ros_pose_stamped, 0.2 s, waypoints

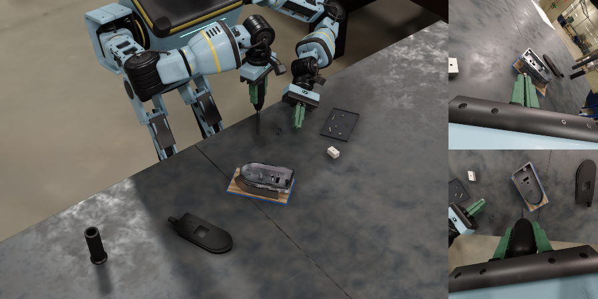R 484 -30 1067, 0 0 -100, 32 -95 0, 35. L 482 125 871, 63 -68 -38, -50 -73 46, 2. Base. Camera 1573 -868 2164, -61 40 -69, 58 81 -4
right_pose: {position: {x: 0.4842, y: -0.0301, z: 1.0672}, orientation: {x: 0.986, y: 0.165, z: 0.001, w: 0.002}}
right_gripper: {position: 0.0353}
left_pose: {position: {x: 0.4820, y: 0.1246, z: 0.8710}, orientation: {x: 0.822, y: -0.123, z: 0.436, w: 0.346}}
left_gripper: {position: 0.0016}
base: {forward: 0.0000, left: 0.0000, turn_left: 0.000}

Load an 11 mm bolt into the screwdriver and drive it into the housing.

right_pose: {position: {x: 0.4808, y: -0.0007, z: 1.0650}, orientation: {x: 0.987, y: 0.158, z: 0.001, w: 0.000}}
right_gripper: {position: 0.0000}
left_pose: {position: {x: 0.4759, y: 0.0930, z: 0.8828}, orientation: {x: 0.756, y: -0.221, z: 0.474, w: 0.394}}
left_gripper: {position: 0.0000}
